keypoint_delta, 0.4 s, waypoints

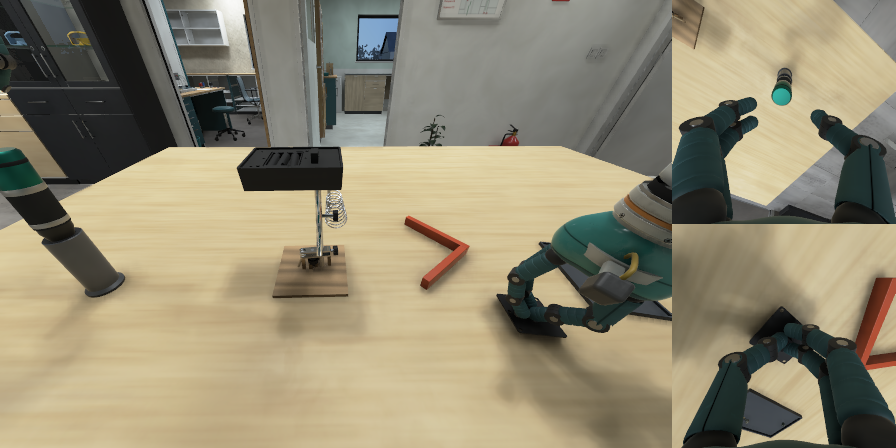R 258 258 174, -9 99 13, -64 -16 75, 0, tips 0 -4 145, 12 8 145, -12 5 147. L -371 6 239, 3 100 -1, -86 2 -51, 59, tips 0 39 146, 12 -38 146, -12 -37 146. Base. Head 0 35. Camera 286, 0 57 82, 100 0 0

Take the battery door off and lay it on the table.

R500503500503501497497500503t500503499i500501500m500493497 L500500500496500498504500502t500501500i500500500m500500500 B500500500
